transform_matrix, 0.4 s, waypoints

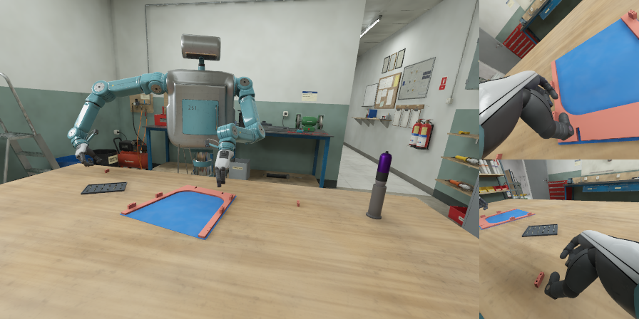R 286 -491 41, 5 71 -71, 100 -6 1, 20, tips 17 22 106, 17 72 108, 7 43 74. L 585 117 53, 1 -2 -100, -100 7 -2, 21, tips 17 -21 106, 17 -72 108, 6 -44 74. Base. Camera 1373 117 353, -97 9 -24, 8 100 4
right matrix: 0.033 0.998 0.052 0.286 0.707 -0.060 0.705 -0.491 0.707 0.013 -0.707 0.041; gripper: 0.020; thumb: 0.017 0.022 0.106; index: 0.017 0.072 0.108; middle: 0.007 0.043 0.074
left matrix: -0.071 -0.997 0.014 0.585 -0.997 0.070 -0.021 0.117 0.020 -0.016 -1.000 0.053; gripper: 0.021; thumb: 0.017 -0.021 0.106; index: 0.017 -0.072 0.108; middle: 0.006 -0.044 0.074
base: 0.000 0.000 0.000

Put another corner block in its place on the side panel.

right matrix: 0.051 0.996 0.069 0.275 0.706 -0.085 0.703 -0.447 0.707 0.013 -0.708 0.008; thumb: 0.017 0.022 0.107; index: 0.016 0.072 0.108
left gripper: 0.022; thumb: 0.017 -0.022 0.106; index: 0.016 -0.072 0.108
